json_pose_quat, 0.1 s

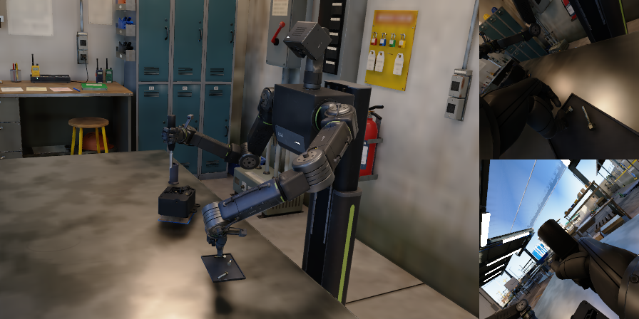R 475 -249 283, 7 99 9, 98 -9 15, 0, tips 30 52 88, 16 29 62, 4 30 63, -7 23 59, -17 23 59. L 473 209 19, -5 -8 -100, 46 88 -10, 1, tips 15 -29 90, 15 -49 92, 5 -37 62, -8 -34 55, -18 -33 50. Base. Camera 1021 1375 699, -43 -86 -28, -90 44 6
{"right": {"position": [0.475, -0.249, 0.283], "rotation": [0.461, -0.457, -0.495, -0.577], "gripper": 0.000, "thumb": [0.030, 0.052, 0.088], "index": [0.016, 0.029, 0.062], "middle": [0.004, 0.030, 0.063], "ring": [-0.007, 0.023, 0.059], "little": [-0.017, 0.023, 0.059]}, "left": {"position": [0.473, 0.209, 0.019], "rotation": [0.012, -0.238, -0.970, 0.047], "gripper": 0.001, "thumb": [0.015, -0.029, 0.090], "index": [0.015, -0.049, 0.092], "middle": [0.005, -0.037, 0.062], "ring": [-0.008, -0.034, 0.055], "little": [-0.018, -0.033, 0.050]}, "base": [0.000, 0.000, 0.000]}

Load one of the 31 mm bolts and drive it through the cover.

{"right": {"position": [0.475, -0.249, 0.284], "rotation": [0.460, -0.459, -0.497, -0.576], "thumb": [0.028, 0.062, 0.081], "index": [0.017, 0.038, 0.043], "middle": [0.005, 0.035, 0.042], "ring": [-0.008, 0.034, 0.041], "little": [-0.019, 0.034, 0.037]}, "left": {"position": [0.472, 0.209, 0.017], "rotation": [0.010, -0.237, -0.970, 0.045], "thumb": [0.015, -0.030, 0.090]}}
